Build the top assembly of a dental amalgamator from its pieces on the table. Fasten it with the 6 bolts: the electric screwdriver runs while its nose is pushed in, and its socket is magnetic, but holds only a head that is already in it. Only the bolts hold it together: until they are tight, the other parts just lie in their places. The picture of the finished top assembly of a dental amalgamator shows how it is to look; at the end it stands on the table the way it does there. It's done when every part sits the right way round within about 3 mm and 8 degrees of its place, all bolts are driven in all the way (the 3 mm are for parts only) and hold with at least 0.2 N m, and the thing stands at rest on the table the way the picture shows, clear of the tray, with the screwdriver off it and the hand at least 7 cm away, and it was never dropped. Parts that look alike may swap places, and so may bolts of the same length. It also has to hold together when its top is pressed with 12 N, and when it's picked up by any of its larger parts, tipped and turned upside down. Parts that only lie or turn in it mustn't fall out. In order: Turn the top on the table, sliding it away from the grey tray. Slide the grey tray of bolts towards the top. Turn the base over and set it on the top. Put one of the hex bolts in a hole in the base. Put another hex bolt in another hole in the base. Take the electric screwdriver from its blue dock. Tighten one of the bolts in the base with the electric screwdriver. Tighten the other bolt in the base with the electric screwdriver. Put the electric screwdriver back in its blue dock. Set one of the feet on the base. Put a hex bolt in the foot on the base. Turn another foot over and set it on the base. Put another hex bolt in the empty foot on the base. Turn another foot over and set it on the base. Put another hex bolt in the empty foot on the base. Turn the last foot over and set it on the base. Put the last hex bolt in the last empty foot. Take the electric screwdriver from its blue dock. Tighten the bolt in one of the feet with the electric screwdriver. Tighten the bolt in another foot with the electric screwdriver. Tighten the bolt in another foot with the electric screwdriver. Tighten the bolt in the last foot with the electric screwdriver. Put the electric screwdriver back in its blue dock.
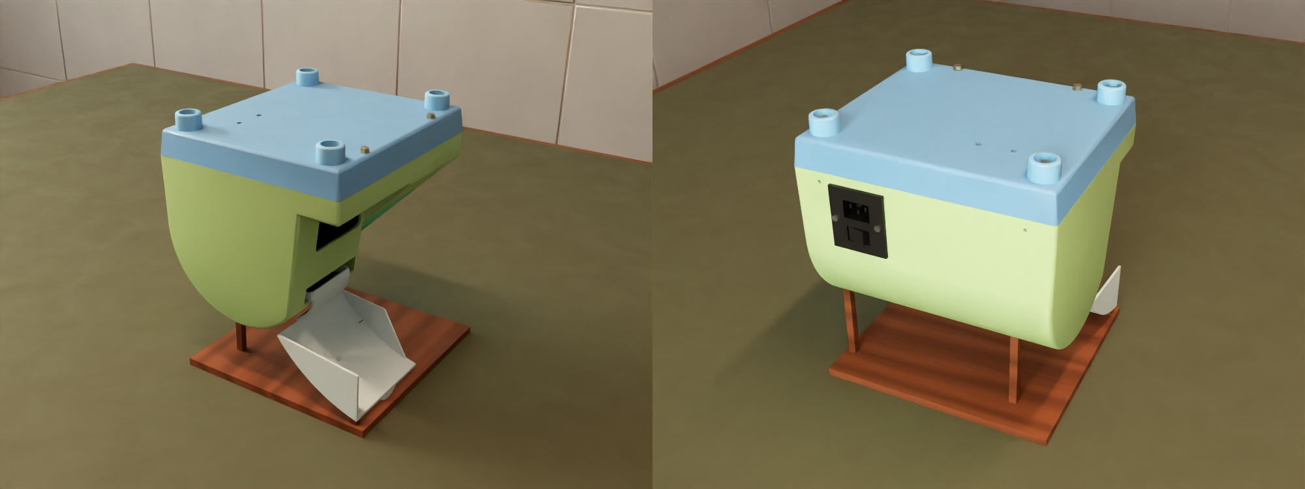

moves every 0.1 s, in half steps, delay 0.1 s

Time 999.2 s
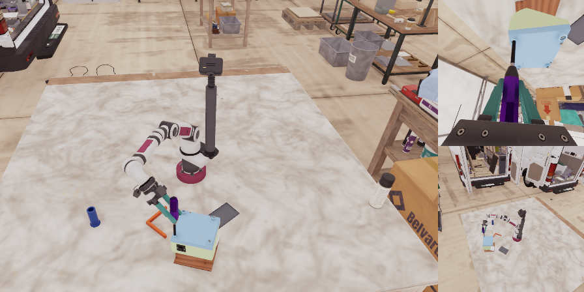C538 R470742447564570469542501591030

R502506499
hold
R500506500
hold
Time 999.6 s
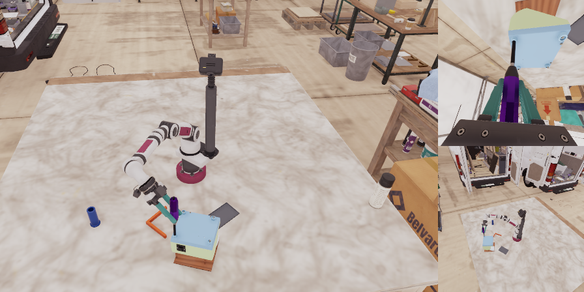C538 R470742447564570469542501591030

R502508499
hold
hold
hold
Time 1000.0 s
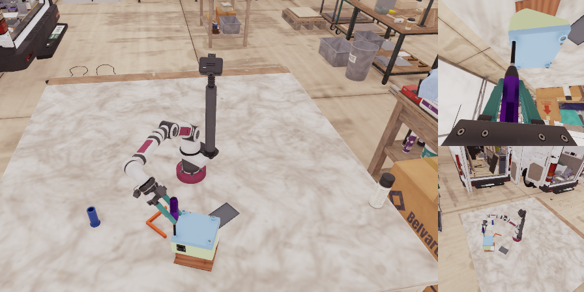C538 R470742447564570469542501591030

hold
hold
hold
hold
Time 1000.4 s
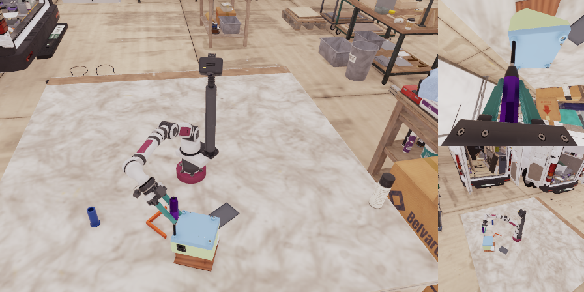C538 R470742447564570469542501591030

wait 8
R502502499
R500496500
R500496500
hold
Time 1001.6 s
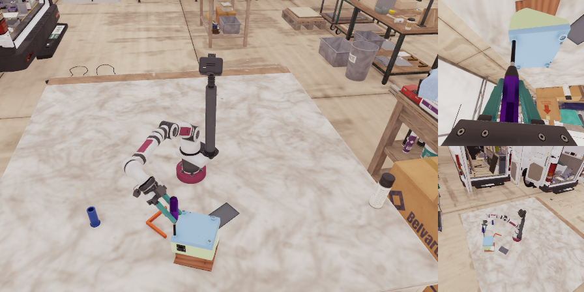C538 R470741447564570469542501591030

R500500500
hold
hold
hold
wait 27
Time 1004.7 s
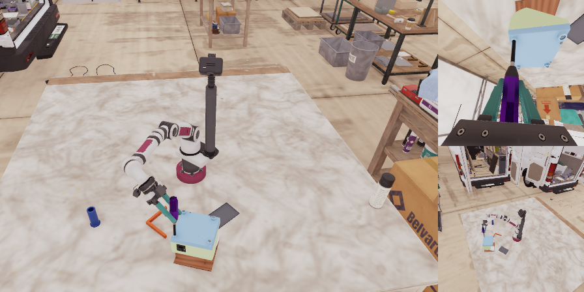C538 R470741447565570469542501591030

hold
hold
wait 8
R501500502498500501500
R503500505
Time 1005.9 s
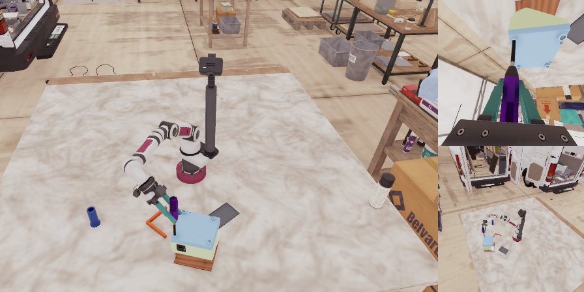C538 R470741447564570469542501591030

R502498508494500501500
R502498510492500502500
R503498512490500502500
R503500516490498502500
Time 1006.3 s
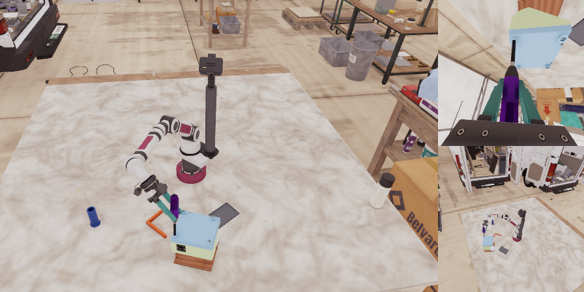C538 R470741449564569465542507590030

R504500518487498501500
R505500520486500504500
R505502520486500504500
R505502520486498504500
